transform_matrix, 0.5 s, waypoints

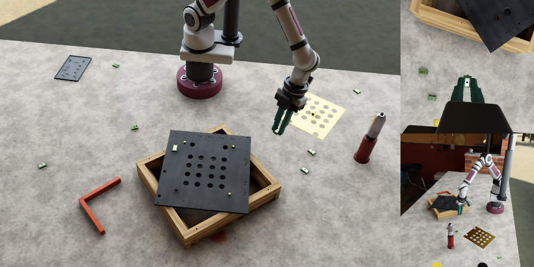R 281 284 94, 12 -16 -98, -62 -78 5, 12. Camera 1135 169 966, -67 -10 -73, -15 99 0
matrix: 0.776 -0.619 0.124 0.281 -0.600 -0.784 -0.158 0.284 0.196 0.048 -0.979 0.094; gripper: 0.012

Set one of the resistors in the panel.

matrix: 0.783 -0.393 0.482 0.314 -0.187 -0.888 -0.420 0.258 0.593 0.238 -0.769 0.152; gripper: 0.000
